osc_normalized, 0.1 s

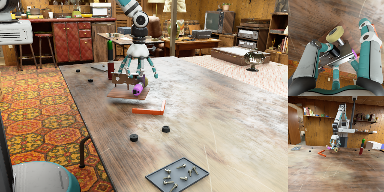R 595 -194 121, -7 2 -100, -58 -82 3, 41, tips 0 -26 145, 90 -29 145, 17 24 144, -18 25 144, -89 -29 145. Base. Camera 178 -1259 437, 37 86 -35, 92 -39 0

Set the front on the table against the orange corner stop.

[0.011, -0.008, -0.002, -0.020, 0.007, -0.143, 0.67, 0.000, 0.000, 0.000, 0.000, 0.000, 0.000, 0.000, 0.000, 0.000, 0.000, 0.000, 0.000, 0.000, 0.000, 0.000, 0.000, 0.000, 0.000]
